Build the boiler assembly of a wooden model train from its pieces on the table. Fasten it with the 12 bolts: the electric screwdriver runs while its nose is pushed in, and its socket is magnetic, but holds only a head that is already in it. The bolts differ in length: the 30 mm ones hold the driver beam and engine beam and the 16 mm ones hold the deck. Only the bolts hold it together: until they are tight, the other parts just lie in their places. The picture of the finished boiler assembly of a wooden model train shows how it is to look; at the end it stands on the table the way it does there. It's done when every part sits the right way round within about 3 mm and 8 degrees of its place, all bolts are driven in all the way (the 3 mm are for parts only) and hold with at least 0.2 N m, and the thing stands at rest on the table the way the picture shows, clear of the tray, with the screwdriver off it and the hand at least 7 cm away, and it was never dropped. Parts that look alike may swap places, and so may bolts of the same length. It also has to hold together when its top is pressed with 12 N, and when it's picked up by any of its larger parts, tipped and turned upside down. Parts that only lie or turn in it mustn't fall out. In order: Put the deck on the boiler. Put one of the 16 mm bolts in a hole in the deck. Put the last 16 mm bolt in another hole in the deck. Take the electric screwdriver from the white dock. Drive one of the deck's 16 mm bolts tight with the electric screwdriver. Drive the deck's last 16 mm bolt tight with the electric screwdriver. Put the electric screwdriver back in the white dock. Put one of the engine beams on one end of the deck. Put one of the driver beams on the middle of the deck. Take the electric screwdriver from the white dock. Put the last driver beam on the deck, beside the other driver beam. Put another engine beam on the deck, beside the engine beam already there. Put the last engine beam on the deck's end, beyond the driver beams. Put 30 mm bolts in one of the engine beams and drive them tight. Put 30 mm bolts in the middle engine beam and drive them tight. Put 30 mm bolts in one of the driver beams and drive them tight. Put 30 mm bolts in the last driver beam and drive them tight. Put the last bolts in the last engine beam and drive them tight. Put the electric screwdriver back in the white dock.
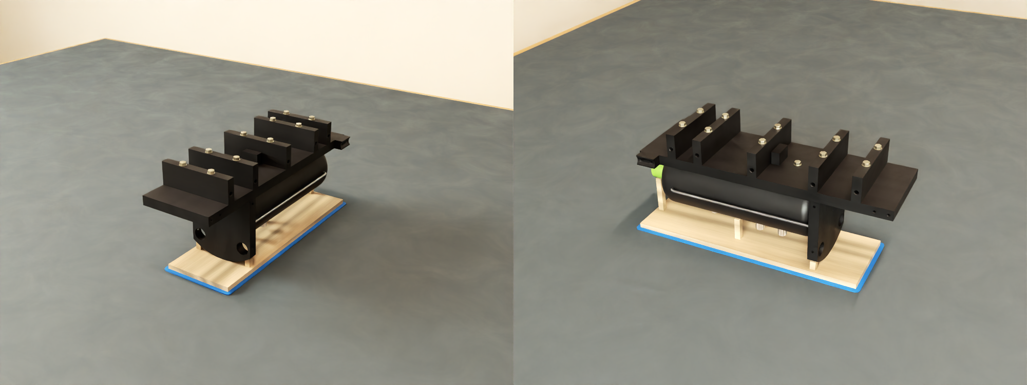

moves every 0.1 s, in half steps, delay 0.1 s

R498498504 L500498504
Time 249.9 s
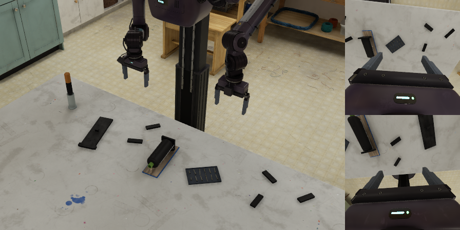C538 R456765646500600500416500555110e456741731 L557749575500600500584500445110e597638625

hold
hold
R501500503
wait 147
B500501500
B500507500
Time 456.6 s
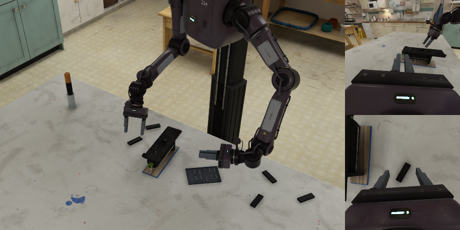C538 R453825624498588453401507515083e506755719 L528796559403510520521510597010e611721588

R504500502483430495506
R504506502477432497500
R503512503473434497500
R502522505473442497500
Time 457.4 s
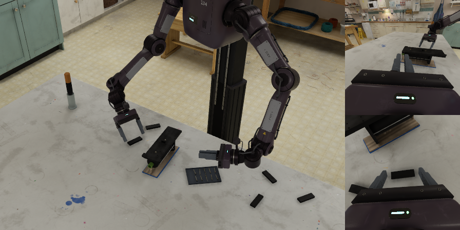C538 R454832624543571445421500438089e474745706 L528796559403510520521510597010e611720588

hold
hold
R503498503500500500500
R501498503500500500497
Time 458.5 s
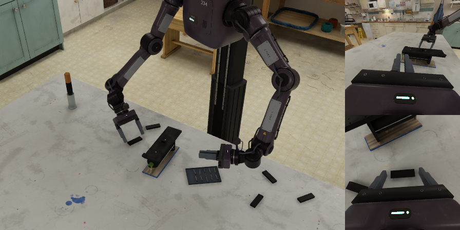C538 R454832624544571445422500438090e473744705 L528796559403510520521510597010e611721588

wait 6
R503502503
R503508503
R501512503498498499500
R501510503
R501506503
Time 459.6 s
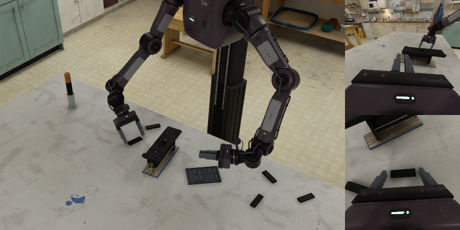C538 R454835624545570445422500437090e470742703 L528796559403510520521510597010e611721588

R503502503
hold
R503498503500500500460
R501498503500500500460
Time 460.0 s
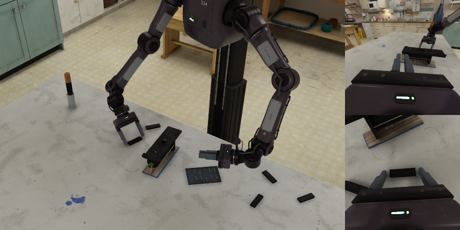C538 R454836624545570445422500437090e469742703 L528796559403510520521510597010e611721588

R501498503500500500460
hold
R500496504500500500460
R500496504500500500490
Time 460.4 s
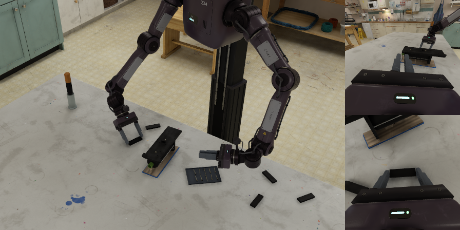C538 R454836624545570445422500437074e469742702 L528796559403510520521510597010e611721588

R501498503500500500490
R501498503500500500490
hold
hold
hold
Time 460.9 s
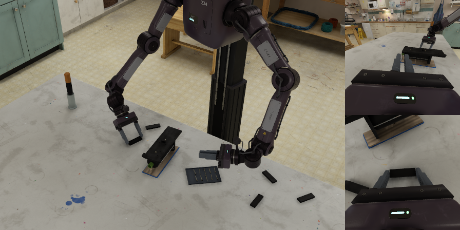C538 R454836624545571445422500437074e469741702 L528796559403510520521510597010e611721588

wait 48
R503492503499500502500
R504474502498500504500
R506458496494496508500
R514448482486484522500
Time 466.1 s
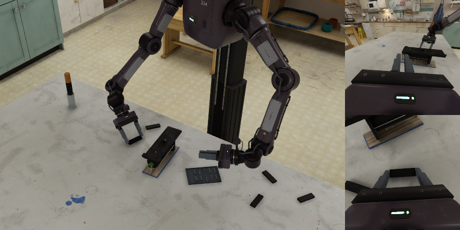C538 R454832624543571445423498437074e475746707 L528796559403510520521510597010e611721588

R523444468479476537500
R524444460477470547500e557528525
R525446458477468553500
R526448455478466556500
